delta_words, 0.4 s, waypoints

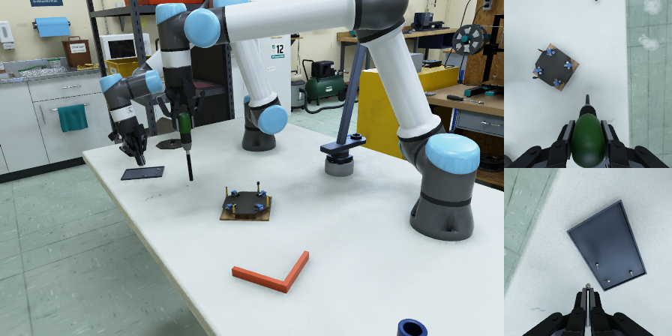R -421 455 1228, 21 97 -8, 38 -1 92, 2. L -201 263 995, 0 100 0, -88 0 -48, 36. Camera 1295, -2 38 92, 100 5 0

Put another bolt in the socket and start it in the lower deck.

R right 20 near 37 tipaway 7 cw 27 tipleft 10 close 2 L up 1 close 10
